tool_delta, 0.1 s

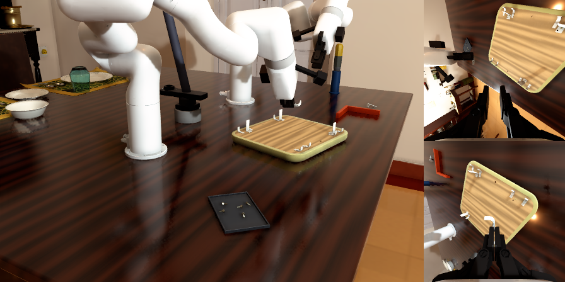R 208 282 1063, 27 82 50, -25 56 -79, 1. L 333 202 1260, -34 72 -61, 32 70 64, 19. Camera 454, 0 35 93, 100 0 0

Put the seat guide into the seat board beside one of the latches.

R499450522507502506499 L496500507502500503500
